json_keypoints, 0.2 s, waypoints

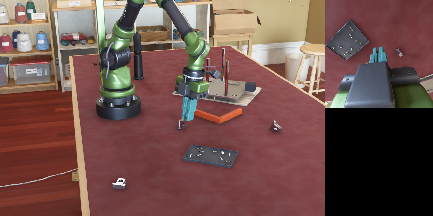R 183 -322 94, -12 3 -99, -51 86 8, 6. Camera -162 -1522 617, 20 91 -37, 98 -22 -1
{"arm": {"points": [196.7, -325.8, 213.2, 189.2, -333.6, 93.0, 176.0, -311.3, 95.2]}}

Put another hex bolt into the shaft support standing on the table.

{"arm": {"points": [164.3, -306.7, 202.4, 182.1, -299.2, 83.3, 168.2, -279.6, 84.9]}}
